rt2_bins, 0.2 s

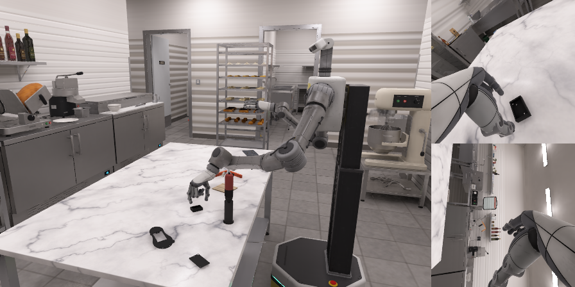R 520 -414 1128, 82 -49 -30, 57 67 48, 104, tips 9 -10 133, 25 112 135, 6 113 135, -11 113 131. L 593 519 819, 2 2 -100, -69 -72 -3, 41, tips 12 -11 134, 17 -90 135, 6 -47 80, -11 -43 72. Base. Camera 140 1751 1424, 28 -93 -24, -96 -29 0

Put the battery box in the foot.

0 123 111 115 164 162 122 0 128 128 128 128 128 128 128 128 128 128 128 128 128 128 128 128 128 128 155 128 128 128 128 128 128 128 128 128 128 128 128 128 128 128
